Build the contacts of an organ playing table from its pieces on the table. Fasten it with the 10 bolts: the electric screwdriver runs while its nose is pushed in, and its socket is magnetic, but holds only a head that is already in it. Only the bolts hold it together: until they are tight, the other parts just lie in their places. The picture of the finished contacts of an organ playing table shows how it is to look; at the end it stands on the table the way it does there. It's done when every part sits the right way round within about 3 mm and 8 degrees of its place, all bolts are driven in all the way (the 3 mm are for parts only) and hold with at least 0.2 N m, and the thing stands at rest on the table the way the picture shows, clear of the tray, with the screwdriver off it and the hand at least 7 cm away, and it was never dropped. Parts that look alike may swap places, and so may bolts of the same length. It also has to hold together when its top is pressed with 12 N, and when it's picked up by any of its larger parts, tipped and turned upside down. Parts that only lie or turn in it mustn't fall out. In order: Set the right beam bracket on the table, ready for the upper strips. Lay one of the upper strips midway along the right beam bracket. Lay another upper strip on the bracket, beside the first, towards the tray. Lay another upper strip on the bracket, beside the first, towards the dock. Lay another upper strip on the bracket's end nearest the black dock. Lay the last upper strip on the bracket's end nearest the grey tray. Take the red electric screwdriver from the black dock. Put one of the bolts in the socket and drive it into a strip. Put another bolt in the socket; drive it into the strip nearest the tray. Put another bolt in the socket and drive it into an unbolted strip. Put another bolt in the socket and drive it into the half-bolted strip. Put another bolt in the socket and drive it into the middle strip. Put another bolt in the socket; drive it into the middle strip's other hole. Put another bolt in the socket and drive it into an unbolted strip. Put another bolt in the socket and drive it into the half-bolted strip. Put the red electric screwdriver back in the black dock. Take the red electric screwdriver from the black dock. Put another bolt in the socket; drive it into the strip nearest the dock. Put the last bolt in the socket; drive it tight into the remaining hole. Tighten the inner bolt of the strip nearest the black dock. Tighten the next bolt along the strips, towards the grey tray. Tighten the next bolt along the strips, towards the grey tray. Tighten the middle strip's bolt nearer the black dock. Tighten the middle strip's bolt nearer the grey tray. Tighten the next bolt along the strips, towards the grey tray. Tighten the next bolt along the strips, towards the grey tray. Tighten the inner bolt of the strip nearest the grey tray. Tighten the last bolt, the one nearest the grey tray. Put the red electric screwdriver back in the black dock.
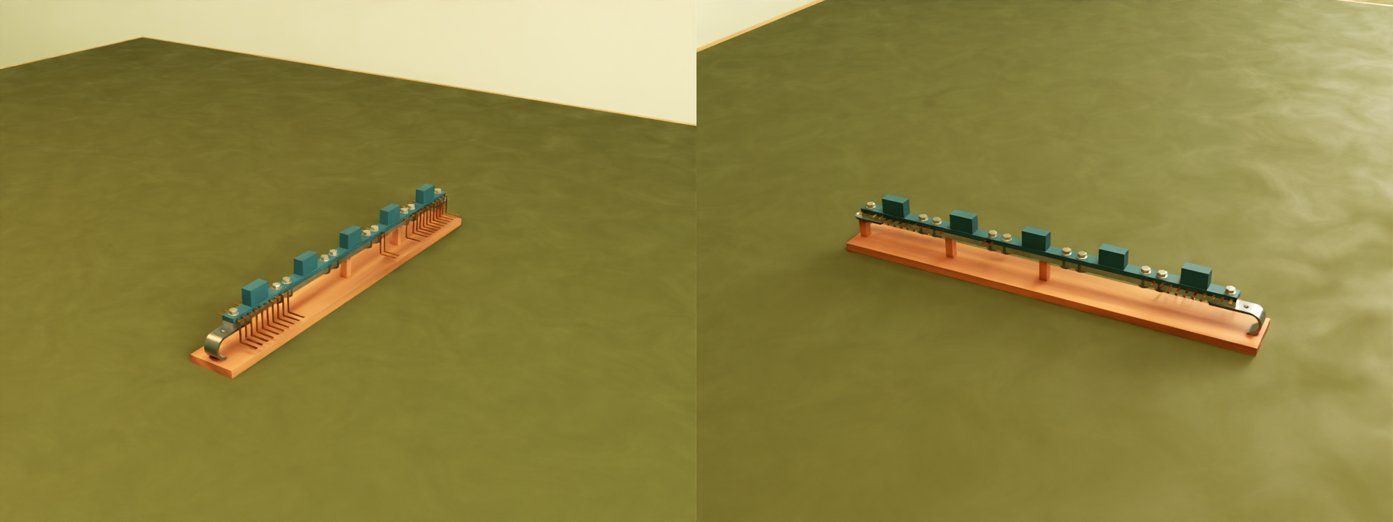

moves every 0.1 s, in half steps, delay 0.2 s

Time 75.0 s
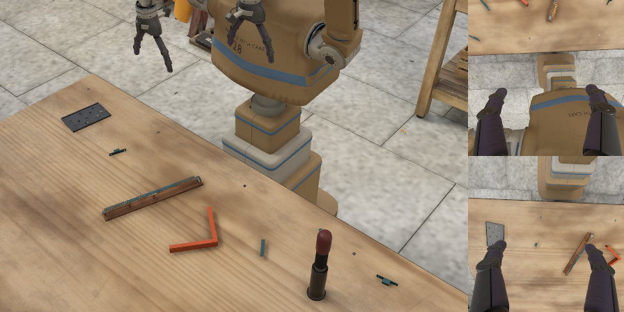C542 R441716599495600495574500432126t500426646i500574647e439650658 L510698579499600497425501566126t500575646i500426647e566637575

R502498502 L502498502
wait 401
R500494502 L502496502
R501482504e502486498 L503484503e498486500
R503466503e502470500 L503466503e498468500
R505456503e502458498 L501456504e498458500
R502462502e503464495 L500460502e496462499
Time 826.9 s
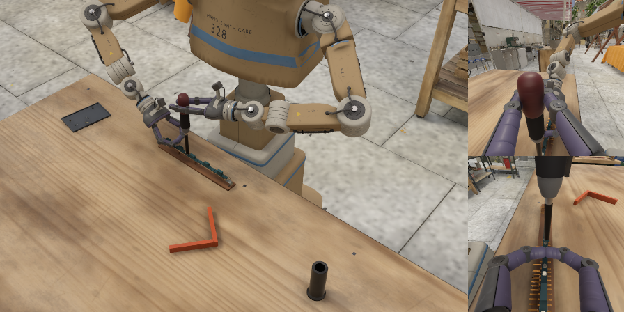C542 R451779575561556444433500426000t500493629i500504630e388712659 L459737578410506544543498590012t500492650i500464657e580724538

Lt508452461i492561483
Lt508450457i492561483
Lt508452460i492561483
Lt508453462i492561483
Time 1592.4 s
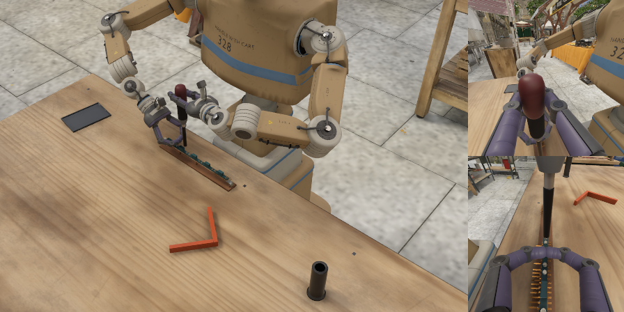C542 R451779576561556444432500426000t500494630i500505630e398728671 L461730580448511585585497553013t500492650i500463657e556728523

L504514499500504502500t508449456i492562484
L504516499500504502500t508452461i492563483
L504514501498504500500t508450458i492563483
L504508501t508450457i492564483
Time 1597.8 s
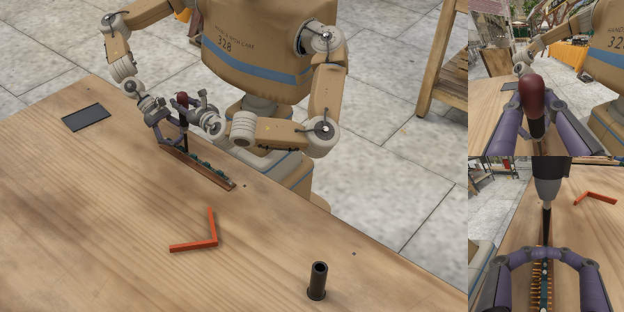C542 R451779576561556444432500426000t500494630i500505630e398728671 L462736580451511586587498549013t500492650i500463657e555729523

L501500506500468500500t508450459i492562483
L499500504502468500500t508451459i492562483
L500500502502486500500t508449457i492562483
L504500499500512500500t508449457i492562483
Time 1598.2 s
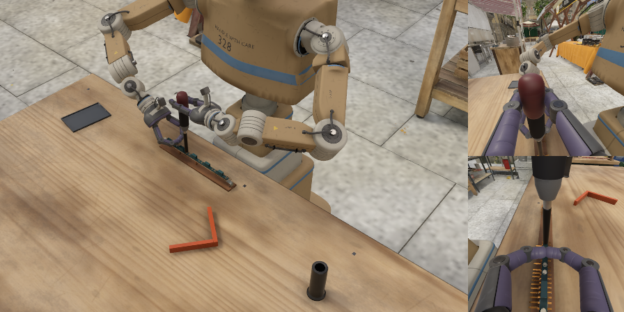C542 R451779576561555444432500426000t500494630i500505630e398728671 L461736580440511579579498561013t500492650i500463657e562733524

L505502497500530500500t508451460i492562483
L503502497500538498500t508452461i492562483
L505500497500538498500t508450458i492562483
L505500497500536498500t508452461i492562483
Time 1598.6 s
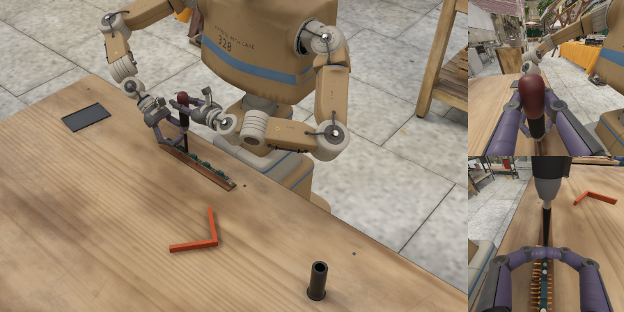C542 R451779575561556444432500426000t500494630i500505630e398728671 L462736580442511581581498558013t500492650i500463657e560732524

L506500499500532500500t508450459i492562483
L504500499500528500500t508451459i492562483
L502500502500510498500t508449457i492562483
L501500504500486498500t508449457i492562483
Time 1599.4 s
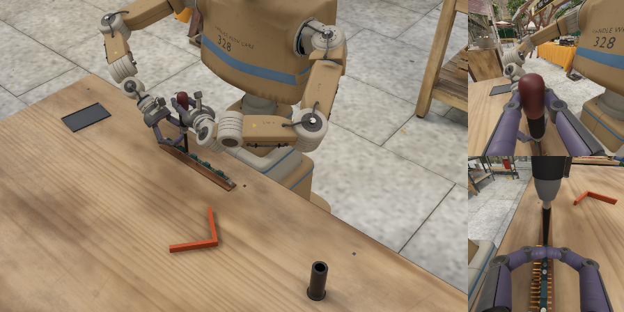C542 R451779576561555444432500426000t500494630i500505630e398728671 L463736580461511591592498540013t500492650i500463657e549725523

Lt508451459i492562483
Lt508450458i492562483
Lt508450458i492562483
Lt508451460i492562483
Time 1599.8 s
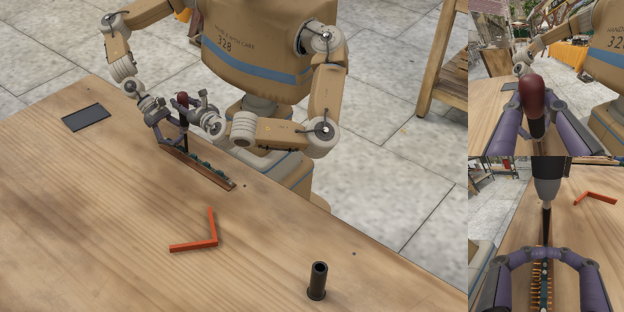C542 R451779576561556444432500426000t500494630i500505630e398728671 L462736580451511586587498550013t500492650i500463657e555730524

Lt508452461i492561483
Lt508450458i492561483
L502498502t508452461i492561484
L502494502t508450459i492561484
L502492502t508451459i492560484
Lt508449457i492561484
L500494502500500500500t508449457i492562484
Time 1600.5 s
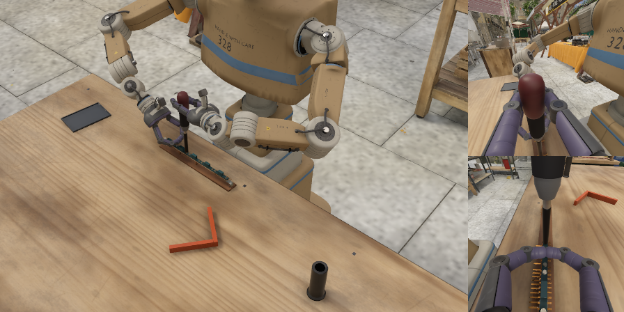C542 R451779576561556444432500426000t500494630i500505630e398728671 L462736580451511586587498550013t500492650i500463657e555730524

Lt508451460i492562484
Lt508452461i492562484
L502496502t508450459i492562484
Lt508451459i492562483
Lt508449456i492562483
Lt508450458i492562483
Lt508452461i492561483
Lt508449456i492561484
Lt508451460i492561484
Lt508452462i492561484
Lt508450458i492562484
Lt508451460i492562484
Lt508451460i492562484
Lt508452462i492562483
Lt508450458i492563483
Lt508452461i492562483
Lt508451460i492562483
Lt508449456i492562483
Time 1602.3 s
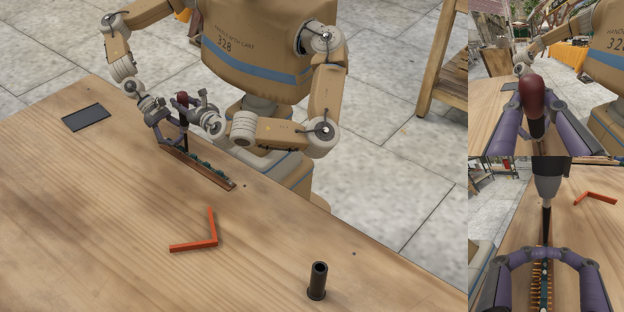C542 R451779576561556444432500426000t500494630i500505630e398728671 L462736580451511586587497550012t500492650i500463657e555730524

Lt508451459i492561483
L502500502t508452461i492561484
L500502500t508450458i492561484
L500502502t508450459i492561484
L503502503t508450458i492561484
L503502503t508450458i492561484
Lt508449457i492562484
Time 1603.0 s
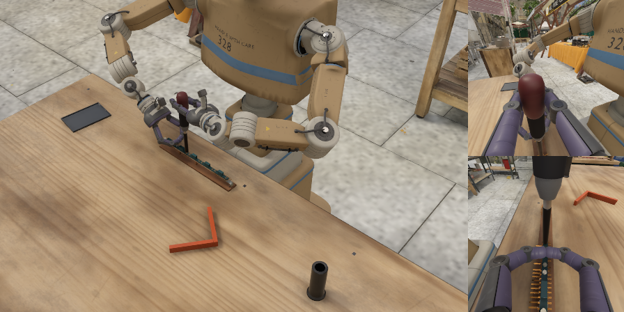C542 R451779576561556444432500426000t500494630i500505630e398728671 L462736579451510586587497550013t500492650i500463657e555730524

Lt508452460i492562484
Lt508450458i492562484
Lt508451459i492562484
Lt508449456i492563483
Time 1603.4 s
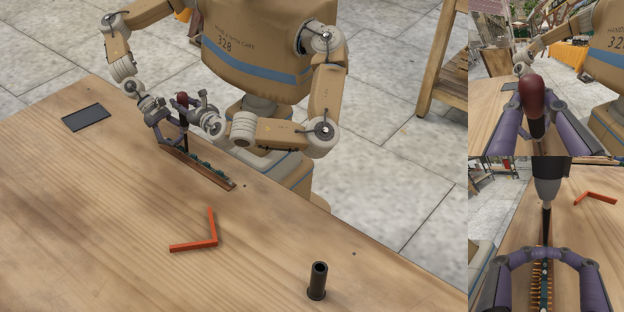C542 R451779576561556444432500426000t500494630i500505630e398728671 L462736580451511586587498550013t500492650i500462657e555730524

Lt508450458i492563483
Lt508452461i492563483
Lt508450459i492562483
Lt508451459i492562483
Lt508449457i492562483
Lt508449457i492562483
Lt508451460i492562483
Lt508452461i492562483
Lt508450457i492562483
Lt508452461i492561483
Lt508451459i492561483
Lt508450458i492561484
Lt508450457i492561484
Lt508450458i492560484
Lt508452461i492561484
Lt508451459i492562484
L500500502500492500500t508451459i492562484
L501500504500478500500t508452462i492562484
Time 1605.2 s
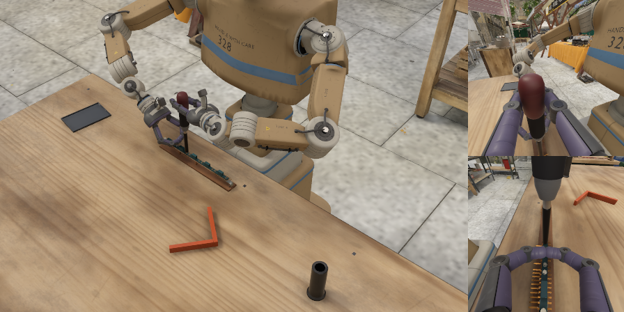C542 R451779576561556444432500426000t500494630i500505630e398728671 L462736580451511586587498550013t500492650i500463657e555730524

L499500504500468500500t508450458i492562484
L499500504500466500500t508452460i492562483
L500500502500484500500t508452461i492562483
L504500499502508500500t508452461i492562483
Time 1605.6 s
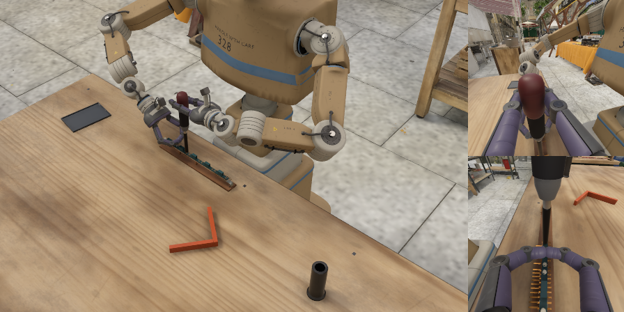C542 R451779576561555444432500426000t500494630i500505630e398728671 L461736580440511579580498560014t500493650i500462657e561734525

L503500497502528498500t508451458i492561483
L503500497500536498500t508450457i492561484
L505500497500538500500t508451460i492561484
L505500497500536500500t508450458i492561484
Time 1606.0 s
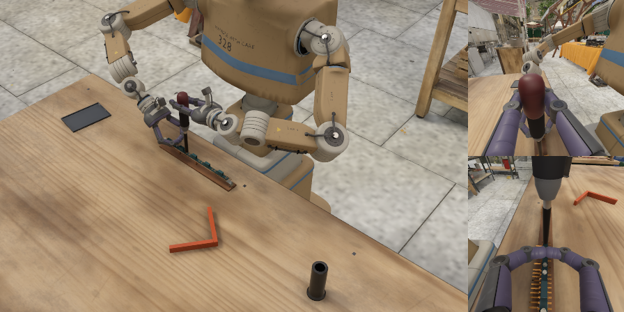C542 R451779575561556444432500426000t500494630i500505630e398728671 L461736580441510580581497559012t500492650i500464657e560734525

L503498497500532500500t508452461i492562484
L503498497498530498500t508450458i492562484
L502500500498514498500t508451460i492562484
L501500504500490500500t508450458i492562483
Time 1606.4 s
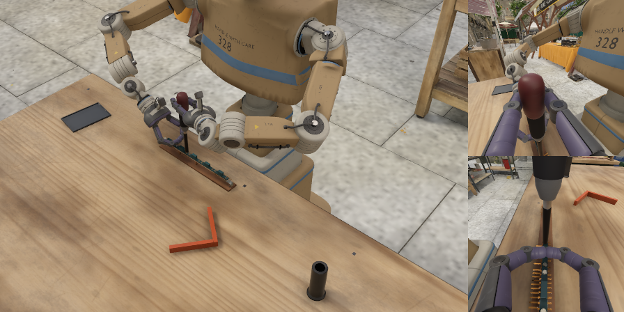C542 R451779575561556444432500426000t500494630i500505630e398728671 L463736579464510593593498536014t500492650i500462657e546723524

L504498507500472500500t508450457i492562483
L503496505498466500500t508452461i492562483
L501496504500474500500t508450458i492561483
L500496502t508452461i492561484
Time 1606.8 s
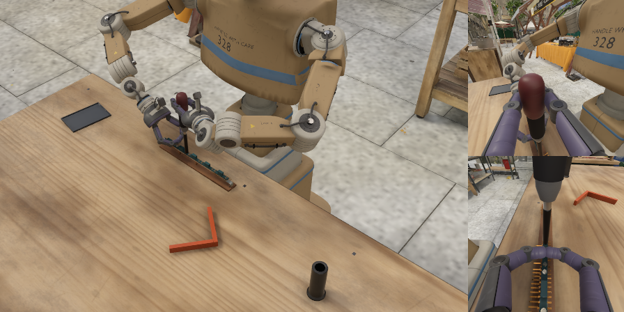C542 R451779576561555444432500426000t500494630i500505630e398728671 L463737579462511592592497539012t500492650i500463657e548725524

L500496502500496502500t508451459i492561484
Lt508451459i492561484
L502496502t508450457i492562484
L502496502500500500500t508451459i492562484
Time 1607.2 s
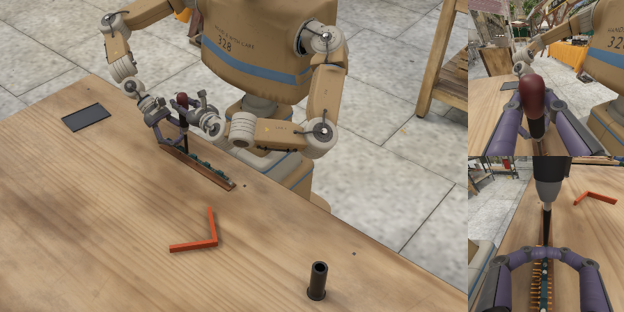C542 R451779575561556444432500426000t500494630i500505630e398728671 L462737579451511587587497549013t500492650i500463657e554731524

L502496502t508452461i492562484
Lt508451459i492562483
L502498502t508453462i492563483
L502506502t508450459i492562483
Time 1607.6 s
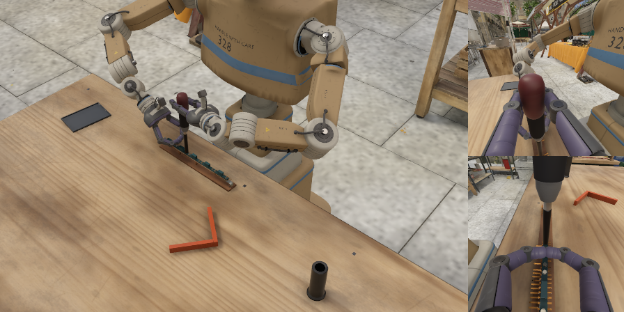C542 R451779575561556444432500426000t500494630i500505630e398728671 L462737579451511586587497550013t500492650i500462657e554731525

L502512502t508451459i492562483
L503514503t508449457i492562483
L502512502t508449456i492561483
L502510502t508451460i492561484
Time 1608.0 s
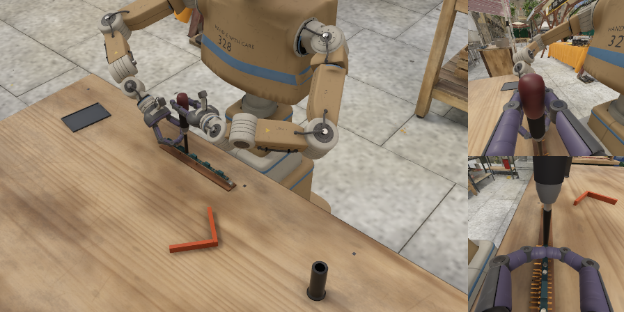C542 R451779576561556444432500426000t500494630i500505630e398727671 L462737579451510586587498550013t500493650i500463657e554731525

Lt508449456i492561484
Lt508451459i492561484
Lt508452461i492561484
Lt508450458i492562484
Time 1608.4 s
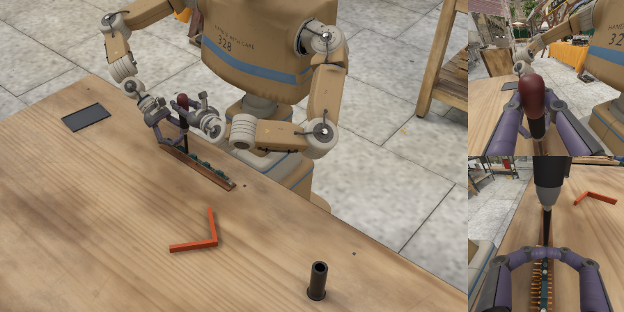C542 R451779576561556444432500426000t500494630i500505630e399728671 L462738579451510586587499550013t500492650i500463657e554731525

Lt508450458i492562484
Lt508450458i492562484
Lt508450459i492562483
Lt508452461i492563483
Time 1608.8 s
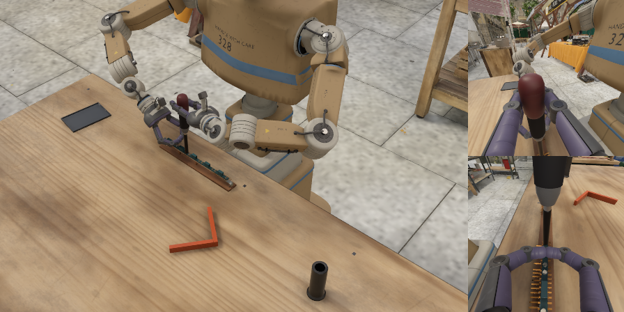C542 R451779576561556444432500426000t500494630i500505630e398728671 L462738579451511586587499550014t500492650i500462657e554731525

Lt508450458i492562483
Lt508448456i492561483
Lt508451460i492561484
Lt508450458i492561484
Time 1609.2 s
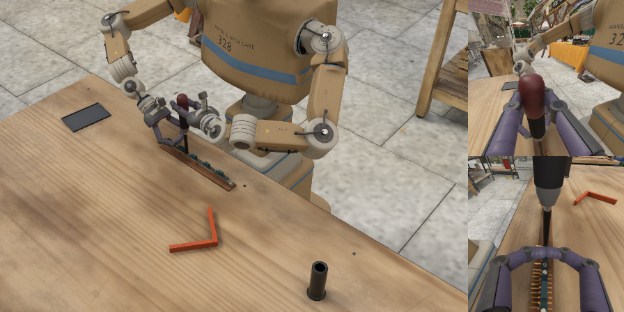C542 R451779576561555444432500426000t500494630i500505630e398728671 L462738579450510586587498550012t500492650i500463657e554732525

Lt508450459i492561484
Lt508452461i492562484
Lt508449457i492562484
Lt508450458i492562484
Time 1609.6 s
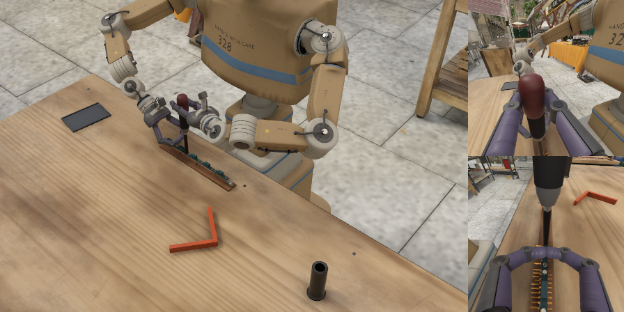C542 R451779576561556444432500426000t500494630i500505630e398728671 L462738579451511586587499550013t500492650i500462657e554732525

Lt508452461i492562483
Lt508450457i492563483
Lt508452461i492563483
Lt508450458i492562483
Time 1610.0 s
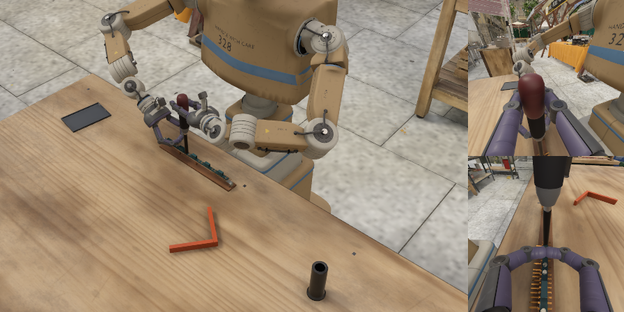C542 R451779576561556444432500426000t500494630i500505630e398728671 L462738579451511586587499550013t500492650i500462657e554731525

L509502496504500501500t509449456i492562483
L518494488509500506500t508451459i492562483e520504498
L531496475517500515500t508452461i492562483
L542504467523500524500t508450458i492561484
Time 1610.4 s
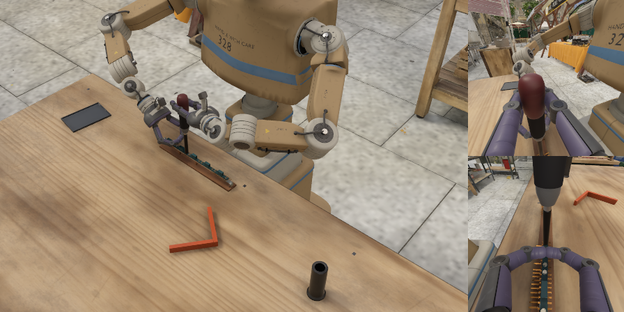C542 R451779576561555444432500426000t500494630i500505630e398728671 L463738579451510587587499550013t500492650i500463657e555732525

L547512461526500527500t508450458i492561484
L549516461526500527500t508450458i492561484
L545518462526500527500t508451459i492561484
L538518467523500524500t508452461i492562484
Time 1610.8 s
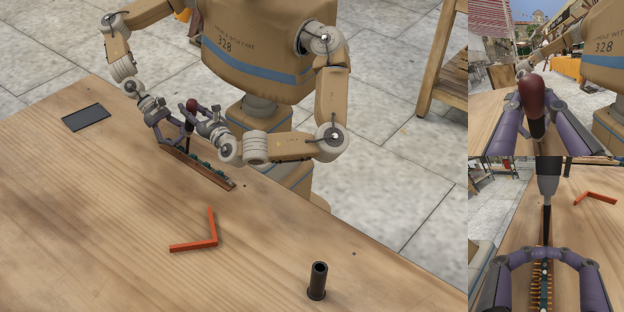C542 R451779576561556444432500426000t500494630i500505630e398728671 L470737572451490586587505550013t500492650i500463657e563736526

L523504483t508450457i492562484
L504484501500502502500t508450458i492562484
L484466520489502488500t508450458i492563483
L466458534479500478500t508452460i492563483
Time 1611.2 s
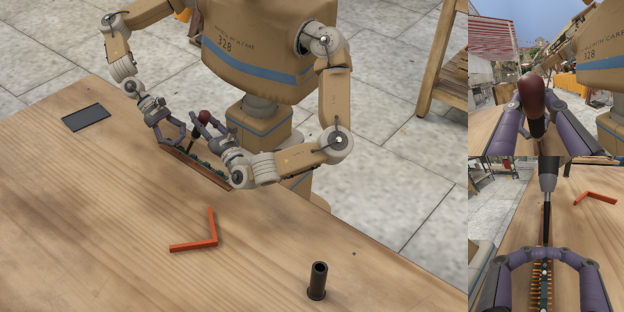C542 R451779575561556444432500426000t500494630i500505630e398728671 L478740565453470583585510551014t500492650i500462657e567740527

L456458544474500473500t508449456i492563483
L451460549474500473500t508450457i492562483
L451468549474500473500t508452462i492562483
L454478544474498473500t508450458i492562483
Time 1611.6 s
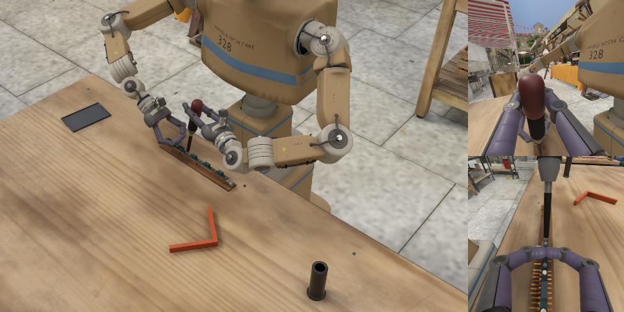C542 R451779575561556444432500426000t500494630i500505630e398728671 L471733571451486586587505550013t500492650i500463657e564736526

L468486533479498480500t508452461i492562483
Lt508451461i492562483
Lt508449457i492562483
L502496500t508450458i492561483
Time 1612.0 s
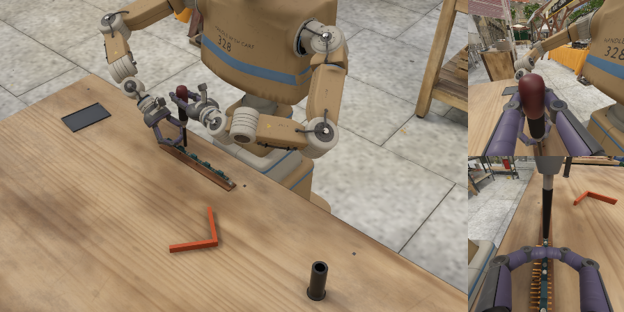C542 R451779576561555444432500426000t500494630i500505630e398728671 L462730580451510587587497550013t500492650i500463657e553730524

Lt508451460i492561483
Lt509449456i492561484
Lt508451459i491560484
Lt508453462i491560484
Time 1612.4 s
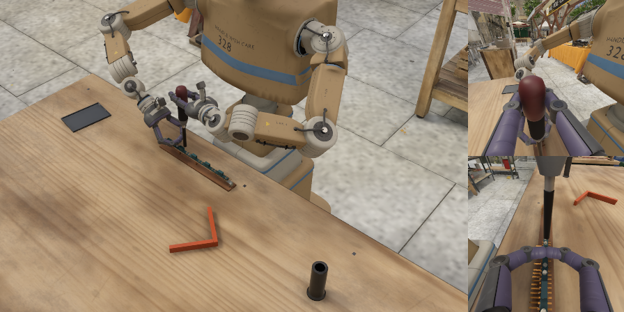C542 R451779576561556444432500426000t500494630i500505630e398728671 L461730580451511586587497550011t500492650i500464657e553729524

Lt508450458i491561484
Lt508450458i491561484
Lt508450458i491561484
Lt508451459i491560484
Lt508452461i491560484
Lt508451459i491560484
Lt508451460i491560484
Lt508450457i491560485
Lt508452462i491560485
Lt508450459i491560485
Lt508451459i491561485
Lt508451460i491562484
Lt508452461i491562484
Lt508450458i491562484
Lt508450458i491562484
Lt508452462i491562484
Lt508450457i491562484
Lt508451460i491562484
Lt508451460i491562484
Lt509449456i491562484
Lt508450458i491562484
Lt508452461i491562483
Lt509450458i491562483
Lt508452460i491562483
Lt508452462i491561483
Lt508450458i491561484
Lt508452460i491560484
Lt508452461i491560484
Lt508451459i491561484
Lt508451460i491561484
Lt508450458i491561484
Lt508453462i491561484
Lt508450458i491561484
Lt508451459i491561484
Lt508453462i491561484
Lt508451459i491561484
Lt509449456i491560484
Lt508452461i491560484
Lt509450458i491560484
Lt508452461i491560484
Lt509449456i491560485
Lt509450457i491559485
Lt508452461i491560485
Lt509450458i491561485
Lt509450456i491561485
Lt508452461i491561484
Lt509450458i491562484
Lt508452460i491562484
Lt508451459i491561484
Lt508451459i491561484
Lt508452461i491561484
Lt509451458i491561484
Lt509450457i491561484
Lt509451459i491561484
Lt509450458i491561484
Lt509450458i491561484
Lt508451459i491561484
Lt508452461i491561484
Lt509450457i491561484
Lt508453462i491561484
Lt509450458i491561484
Lt508453461i491561484
Lt508451459i491561484
Lt509450458i491561484
Lt508452460i491561484
Lt509450458i491560484
Lt508452462i491560484
Lt509450458i491560484
Lt508451459i491560485
Lt508451461i491559485
Lt509450457i491559485
Lt509450458i491561485
Lt508452461i491561485
Lt509450458i491561484
Lt508452461i491562484
Lt509449456i491562484
Lt509450457i491561484
Lt508452461i491561484
Lt509451459i491561484
Lt509451458i491561484
Lt508452460i491561484
Lt509450457i491561484
Lt508453461i491561484
Lt508452460i491561484
Lt509451458i491561484
Lt509450457i491561484
Lt508452461i491561484
Lt509451459i491561484
Lt509450457i491561484
Lt508452461i491561484
Lt509449456i491561484
Lt509451459i491561484
Lt508452461i491561484
Lt509451459i491561484
Lt508453462i491561484
Lt509450458i491561484
Lt509450458i491561484
Lt508453462i491561484
Lt509450458i491561484
Lt508452461i491561484
Lt509449456i491561484
Lt509450458i491561484
Lt508452461i491561484
Lt509451459i491561484
Lt509451459i491561484
Lt509450458i491561484
Lt509451459i491561484
Lt509451460i491561484
Lt509450458i491561484
Lt508452460i491562484
Lt508452461i491562484
Lt509451459i491562483
Lt509451458i491562483
Lt509450458i491562483
Lt509451458i491561483
Lt509451459i491560484
Lt508452461i491560484
Lt508453462i491560484
Lt508452461i491560484
Lt509450458i491560484
Lt509450458i491560484
Lt509451459i491560484
Lt508452461i491560485
Lt509450458i491560485
Lt509451459i491560485
Lt509450458i491561484
Lt509451459i491562484
Lt508453462i491562484
Lt509450458i491561484
Lt509452460i491561484
Lt509449457i491561484
Lt509451460i491561484
Lt509450458i491561484
Lt509451460i491561484
Lt508452461i491561484
Lt509449457i491561484
Lt509451460i491561484
Lt508453462i491561484
Lt509450458i491561484
Lt508452461i491561484
Lt509451459i491561484
Lt509451459i491561484
Lt509449456i491561484
Lt509451460i491561484
Lt509450458i491561484
Lt509452461i491561484
Lt509449456i491561484
R497496505 L501496504t509451459i491561484
R492496510 L499496506t508452462i491561484
R481498518 L493496514500496500500t509451459i491561484
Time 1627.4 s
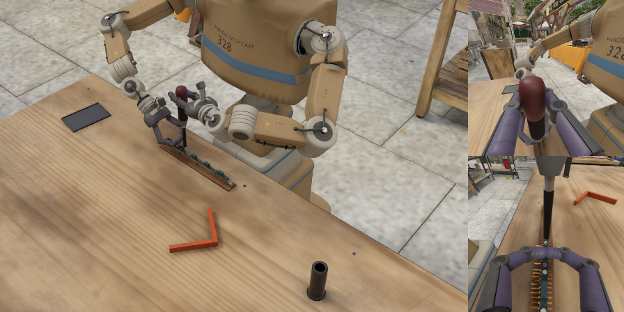C542 R451779576561556444432500426000t500494630i500505630e398728671 L461730580451511586587497550012t500492650i500463657e553729524

R471498529 L480494523498490498500t509450458i491561484
R466498534e490484531 L470494531498486498500t509450459i491561484e487510507
R466498534 L465496536498484498500t509451459i491561484
R473498526 L472496531500484498500t509450457i491561484
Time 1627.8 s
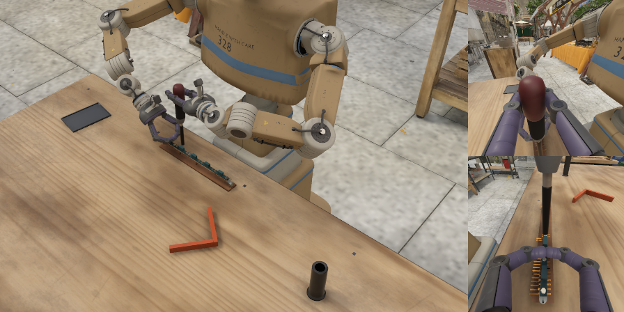C542 R446779580561556444432500427000t500494630i500505630e397727675 L458730583447512584584497554012t500492650i500463657e552731525

R481498518 L480494523500488500500t509450458i491561484
R492498510 L492496512t509452461i491561484
L499496504t508453462i491561484
Lt509450458i491561484
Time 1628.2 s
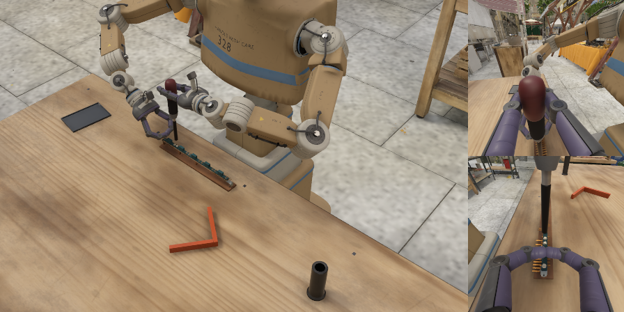C542 R441779585561555444432500426000t500494630i500505630e396724681 L452730588440512579579496561012t500492650i500463657e549734527

R502496502 Lt509451459i491561484
Lt509450458i491561484
Lt509451459i491561484
Lt508453462i491561484
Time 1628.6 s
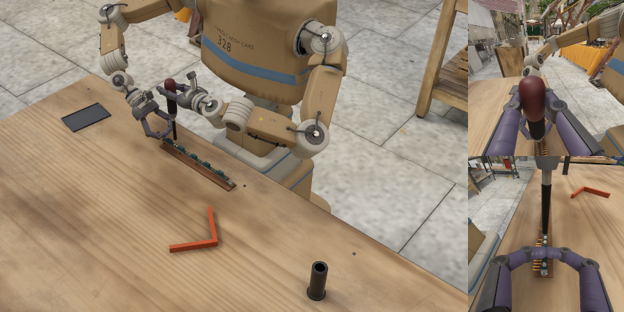C542 R441779585561555444432500426000t500494630i500505630e396724681 L452730588440512579579496561012t500492650i500463657e549734527

Lt509450458i491561484
Lt509450458i491561484
Lt509452460i491561484
Lt508452462i491561484
Lt509450458i491561484
Lt509452461i491561484
Lt509449457i491561484
Lt509451460i491561484
Lt509452461i491561484
Lt509450458i491561484
Lt509452461i491561484
Lt509450458i491561484
Lt509452460i491561484
Lt509453462i491561484
Lt509450458i491561484
Lt509451459i491561484
Lt509450458i491561484
Lt509450458i491561484
Lt509451459i491561484
Lt509452461i491561484
Lt509450458i491561484
Lt509451459i491561484
Lt509450458i491561484
Lt509451459i491561484
Lt509452462i491561484
Lt509450458i491561484
Lt509450458i491561484
Lt509451460i491561484
Lt509452462i491561484
Lt509450458i491561484
Lt509452460i491561484
Lt509449456i491561484
Lt509450458i491561484
Lt509450458i491561484
Lt509450458i491561484
L502500502t509450458i491561484
L504504501t509452461i491561484
L506508499498502500500t509450458i491561484
L505512497498504500500t509450458i491561484
L505514497500504498500t509452461i491561484
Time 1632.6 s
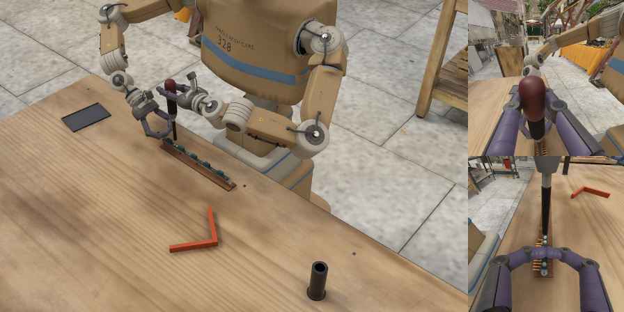C542 R441779585561555444432500426000t500494630i500505630e396724681 L452731589439512579579496561012t500492650i500463657e549734527

L503512497500504498500t509450457i491561484
L504508499t509452460i491561484
L502504502t509453462i491561484
Lt509451459i491561484
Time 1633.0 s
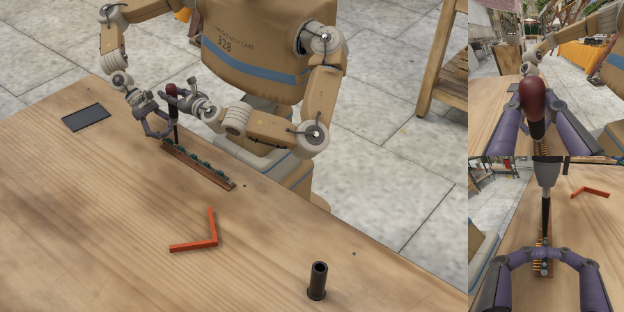C542 R441779585561555444432500426000t500494630i500505630e396724681 L452734588442513580581496559012t500492650i500463657e549734527

Lt509450457i491561484
Lt509452461i491561484
Lt509450458i491561484
Lt509452461i491561484
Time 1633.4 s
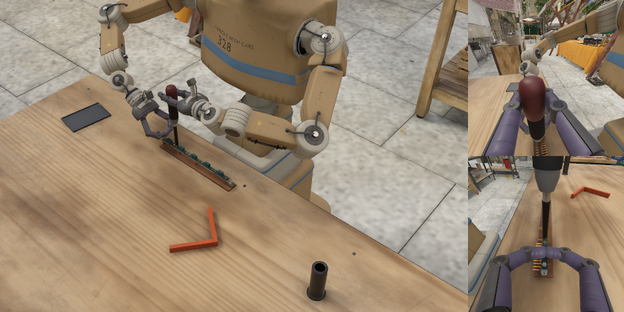C542 R441779585561555444432500426000t500494630i500505630e396724681 L452735588442513580581496559012t500492650i500463657e549735528

Lt509450457i491561484
Lt509451460i491561484
Lt509453462i491561484
Lt509451459i491561484
Lt509452461i491561484
Lt509451459i491561484
Lt509453462i491561484
Lt509450458i491561484
Lt509452461i491561484
Lt509450458i491561484
Lt509452461i491561484
Lt509449456i491561484
Lt509450457i491561484
Lt509452461i491561484
Lt509450458i491561484
L502496500t509450456i491561484
Lt509452461i491561484
L502496500t509450458i491561484
Lt509453461i491561484
Lt509451459i491561484
Lt509453462i491561484
Lt509453461i491561484
